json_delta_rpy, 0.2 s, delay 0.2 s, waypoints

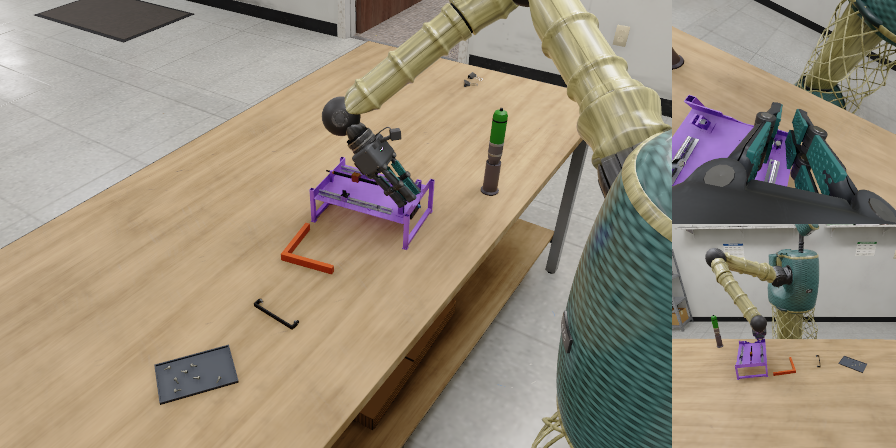R 457 -529 136, -66 21 -72, 29 96 1, 17. Base. Camera 414 646 946, 14 -78 -61, -99 -15 -3

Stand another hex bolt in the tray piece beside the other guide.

{"arm": {"position": {"x": 0.0, "y": 0.7, "z": 2.4}}}
